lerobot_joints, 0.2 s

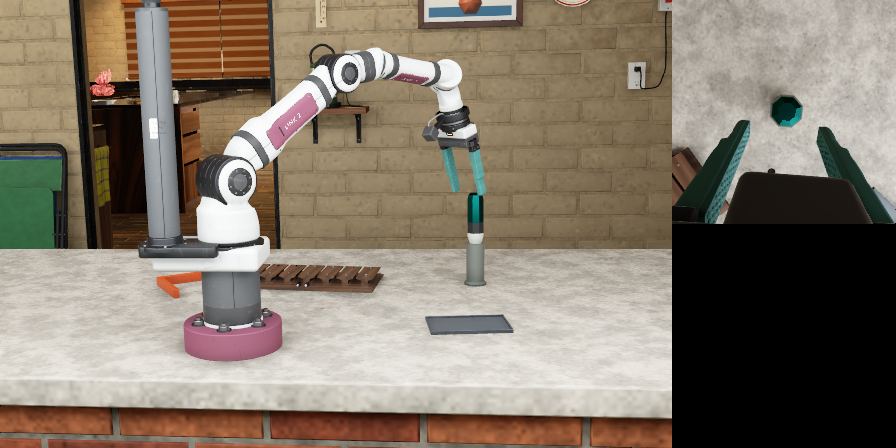R joints 45 50 49 -21 76 -21, 428 -420 215, 20 -20 -96, -70 -71 0, 62. Camera -1460 -347 487, 98 11 -18, 11 -99 -2
{"j1.pos": 44.5, "j2.pos": 49.6, "j3.pos": 49.2, "j4.pos": -21.3, "j5.pos": 75.6, "j6.pos": -21.1, "grip.pos": 78}

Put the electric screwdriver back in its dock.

{"j1.pos": 44.6, "j2.pos": 49.6, "j3.pos": 49.0, "j4.pos": -21.4, "j5.pos": 76.2, "j6.pos": -21.4, "grip.pos": 78}
